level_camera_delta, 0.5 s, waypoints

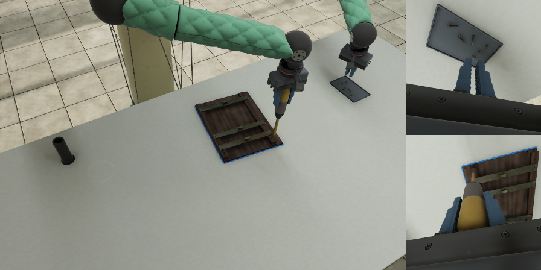R 252 748 787, -1 100 0, -94 0 -35, 35. L 601 874 1087, 14 97 19, -73 -3 68, 9. Base. Camera 966, -1 76 65, 100 1 0

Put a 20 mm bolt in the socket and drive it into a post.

R500500501500500500490 L504512501503498492501 B500500500
